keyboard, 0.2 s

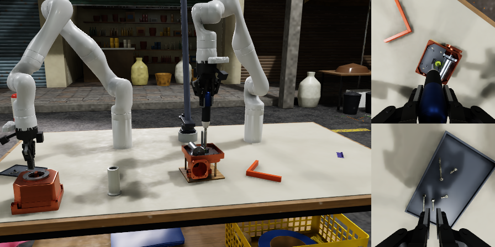R -595 468 1176, 0 100 0, -26 0 97, 10. L 78 225 1196, 1 100 -1, -76 1 -65, 32. Camera 513, 0 25 97, 100 0 0

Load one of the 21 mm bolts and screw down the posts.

R> f11 s1 L> f4 x32
